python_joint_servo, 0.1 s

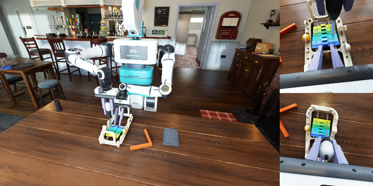R joints 90 24 -100 93 90 -80 69, 465 -79 162, -1 0 -100, -1 -100 0, 34. L joints 47 6 -95 100 7 -94 -85, 421 -49 46, 64 -1 -77, -1 -100 0, 25. Torso joints 408. Base. Camera 1101 245 644, -88 -18 -45, -20 98 1
right.servo_j([1.575, 0.416, -1.740, 1.618, 1.575, -1.405, 1.209])
right.gripper.move(0.034)
left.servo_j([0.821, 0.099, -1.658, 1.752, 0.115, -1.638, -1.482])
left.gripper.move(0.025)
torso.move(0.408)
base.move(0.000, 0.000, 0.000)

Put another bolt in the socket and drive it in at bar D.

right.servo_j([1.571, 0.415, -1.741, 1.615, 1.572, -1.403, 1.208])
right.gripper.move(0.024)
left.servo_j([0.818, 0.103, -1.662, 1.749, 0.110, -1.629, -1.479])
